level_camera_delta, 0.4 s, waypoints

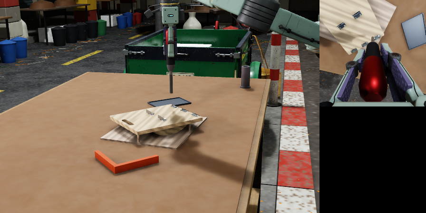R 33 238 1490, 1 100 0, -2 0 100, 29. Base. Camera 483, -1 28 96, 100 2 0

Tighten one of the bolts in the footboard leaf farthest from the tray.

R477522470500499501485 B500500500
